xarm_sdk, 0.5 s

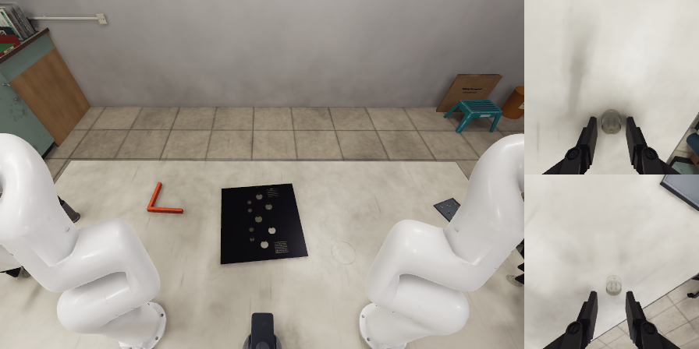R 189 -772 66, 0 0 -100, 75 -67 0, 37. L 210 741 34, 0 0 -100, -25 97 0, 39. Camera -82 0 806, 66 0 -75, 0 -100 0
right.set_servo_cartesian([189.5, -771.6, 66.0, -179.9, -0.1, 48.3])
right.set_gripper_position(355)
left.set_servo_cartesian([210.5, 741.3, 33.9, 179.9, 0.0, -165.8])
left.set_gripper_position(368)

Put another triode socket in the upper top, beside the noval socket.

right.set_servo_cartesian([189.4, -771.3, 66.1, -180.0, -0.1, 48.3])
left.set_servo_cartesian([209.9, 741.5, 29.3, 179.9, 0.1, -165.4])
